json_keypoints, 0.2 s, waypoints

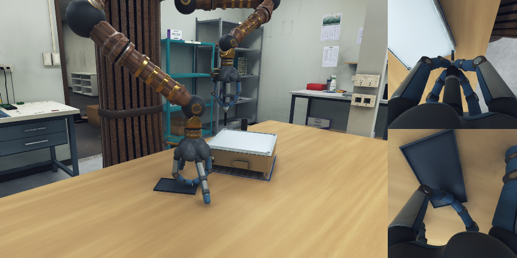R 607 -227 769, 0 0 -100, 44 90 0, 0, tips 0 -9 162, 138 0 164, -1 10 162, -139 0 163. L 431 185 1001, 1 1 -100, -71 -70 -2, 23, tips 0 20 177, 20 0 177, 1 -22 178, -23 1 178. Base. Camera 1210 -852 1198, -67 70 -25, 72 69 1
{"right": {"points": [606.7, -227.2, 888.9, 602.1, -236.3, 768.9, 610.9, -218.4, 768.9], "thumb": [0.0, -9.5, 162.3], "index": [137.7, 0.2, 163.8], "middle": [-0.6, 10.0, 162.4], "ring": [-139.0, 0.1, 162.7]}, "left": {"points": [429.5, 183.8, 1121.1, 415.8, 169.8, 1000.8, 446.5, 200.0, 1001.5], "thumb": [0.0, 20.3, 177.5], "index": [20.0, 0.3, 177.0], "middle": [0.9, -22.2, 178.1], "ring": [-22.8, 0.6, 178.5]}, "base": [0.0, 0.0, 0.000]}

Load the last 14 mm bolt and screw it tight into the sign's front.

{"right": {"points": [607.2, -227.3, 899.1, 602.7, -236.5, 779.1, 611.5, -218.5, 779.1], "thumb": [0.0, -8.5, 161.4], "index": [131.5, 0.2, 168.6], "middle": [0.6, 6.9, 160.6], "ring": [-130.9, 0.1, 168.6]}, "left": {"points": [430.6, 184.3, 1122.2, 420.7, 175.0, 1002.1, 440.6, 194.7, 1002.3], "thumb": [0.0, -3.1, 162.4], "index": [-11.8, 0.2, 153.7], "middle": [0.4, 11.9, 153.6], "ring": [12.0, -0.3, 153.6]}, "base": [-0.1, 0.0, 0.000]}
